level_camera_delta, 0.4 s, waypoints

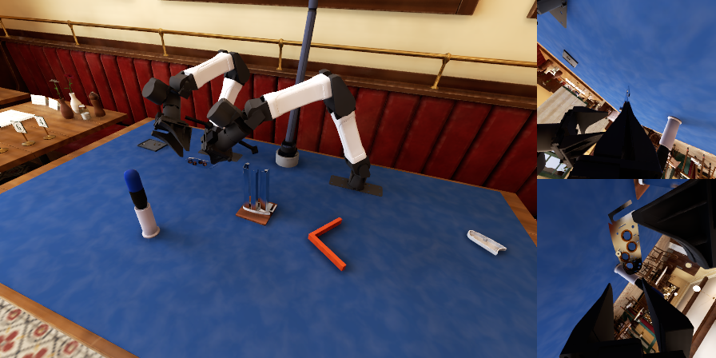R -265 407 716, 13 58 -81, 61 -68 -39, 48. L -168 441 710, -71 68 18, 18 42 -89, 0. Camera 560, 2 58 81, 100 -4 0

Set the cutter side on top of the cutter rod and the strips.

R498457456515498489500 L550463509451513509499
